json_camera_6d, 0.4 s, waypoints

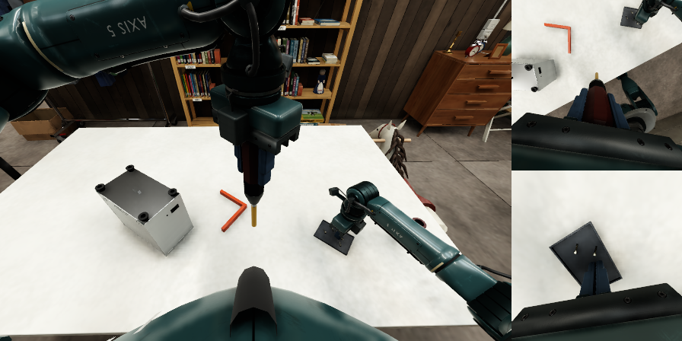R 282 216 668, 0 73 68, 81 -40 43, 2. L -3 -1 313, 0 73 69, 74 46 -49, 34. Base. Camera 631, 0 -73 -69
{"right": {"position": [0.282, 0.216, 0.668], "rotation": [-0.587, -0.555, 0.589, 0.809, -0.400, 0.430], "gripper": 0.002}, "left": {"position": [-0.003, -0.001, 0.313], "rotation": [0.672, -0.507, 0.539, 0.741, 0.464, -0.486], "gripper": 0.034}, "base": [0.000, 0.000, 0.000]}

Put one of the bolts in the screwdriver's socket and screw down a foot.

{"right": {"position": [0.269, 0.192, 0.644], "rotation": [-0.737, -0.511, 0.442, 0.672, -0.490, 0.555], "gripper": 0.000}, "left": {"position": [-0.006, -0.022, 0.357], "rotation": [0.672, -0.507, 0.540, 0.740, 0.465, -0.485], "gripper": 0.000}, "base": [0.000, 0.000, 0.000]}
